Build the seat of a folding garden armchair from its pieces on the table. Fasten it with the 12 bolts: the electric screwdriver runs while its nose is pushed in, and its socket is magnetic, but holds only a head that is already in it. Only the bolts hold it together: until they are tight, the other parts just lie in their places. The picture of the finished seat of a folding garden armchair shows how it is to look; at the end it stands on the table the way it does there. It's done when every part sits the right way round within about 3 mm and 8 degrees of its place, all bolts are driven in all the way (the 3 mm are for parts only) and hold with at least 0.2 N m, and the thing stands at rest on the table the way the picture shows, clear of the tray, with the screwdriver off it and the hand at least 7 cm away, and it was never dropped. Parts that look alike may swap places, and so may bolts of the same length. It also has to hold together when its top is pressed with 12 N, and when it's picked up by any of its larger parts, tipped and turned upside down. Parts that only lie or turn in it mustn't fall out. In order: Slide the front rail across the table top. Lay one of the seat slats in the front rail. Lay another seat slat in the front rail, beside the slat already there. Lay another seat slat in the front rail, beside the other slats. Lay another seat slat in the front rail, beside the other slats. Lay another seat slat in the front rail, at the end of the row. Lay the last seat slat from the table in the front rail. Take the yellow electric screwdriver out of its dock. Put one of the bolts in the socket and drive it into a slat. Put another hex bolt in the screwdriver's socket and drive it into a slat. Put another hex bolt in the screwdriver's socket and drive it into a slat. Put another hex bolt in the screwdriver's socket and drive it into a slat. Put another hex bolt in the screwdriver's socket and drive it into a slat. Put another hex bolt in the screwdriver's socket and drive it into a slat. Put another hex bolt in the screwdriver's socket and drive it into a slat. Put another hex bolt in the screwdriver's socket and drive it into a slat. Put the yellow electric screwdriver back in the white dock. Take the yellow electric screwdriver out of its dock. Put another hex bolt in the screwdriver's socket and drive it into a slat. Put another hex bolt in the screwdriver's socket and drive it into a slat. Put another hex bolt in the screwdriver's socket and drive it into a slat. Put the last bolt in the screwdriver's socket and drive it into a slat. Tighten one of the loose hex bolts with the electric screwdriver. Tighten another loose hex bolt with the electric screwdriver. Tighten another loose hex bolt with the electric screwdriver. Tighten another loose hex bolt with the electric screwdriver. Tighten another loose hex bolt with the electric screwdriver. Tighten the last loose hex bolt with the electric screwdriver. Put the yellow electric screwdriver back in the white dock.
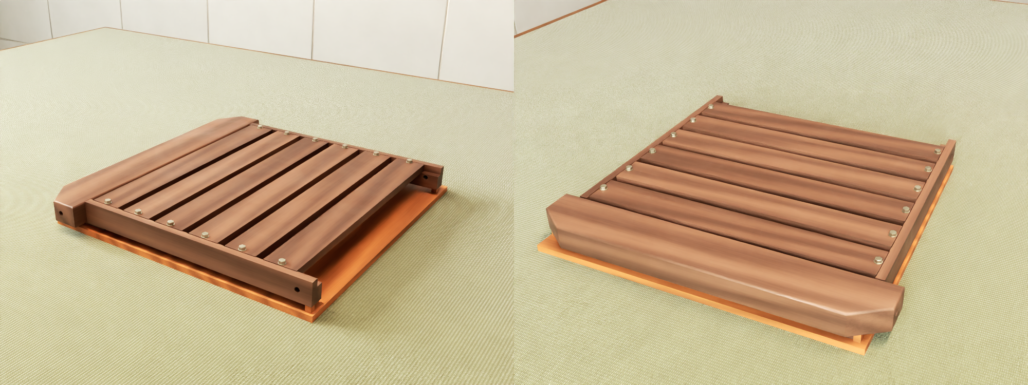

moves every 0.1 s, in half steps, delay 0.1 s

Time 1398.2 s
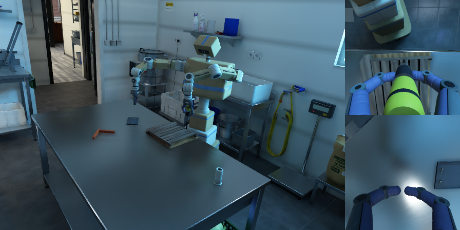C522 R429700807501600500500500400006t500489630i500511631e453609850 L544682718507599510565503424023t500522630i500482629e589595732

L502488499
L499488498
L499490498
hold
L506496501
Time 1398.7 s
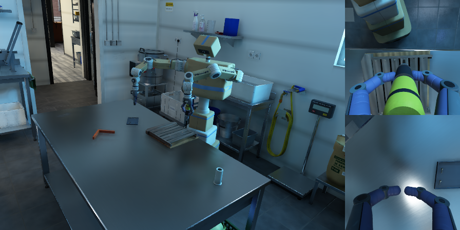C522 R429700807501600500500500400006t500489630i500511631e453609850 L543680717507599511566503425023t500522630i500482629e588594734

hold
hold
hold
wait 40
L518488498
L535474492
